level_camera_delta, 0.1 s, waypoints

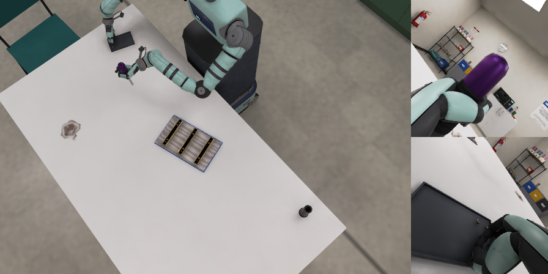R -639 1909 1327, 0 100 0, -10 0 -99, 0, tips 15 34 90, 16 45 91, 5 36 61. L -511 1584 929, -99 -10 7, 7 -1 100, 0, tips 30 -52 87, 16 -29 66, 5 -26 63. Base. Camera 1909, -4 94 34, 100 5 0

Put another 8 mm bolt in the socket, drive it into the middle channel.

R501499500500501500501t501502499i500497499m500500496 L501499499500502499500t499489493i501492476m500487483 B500499500
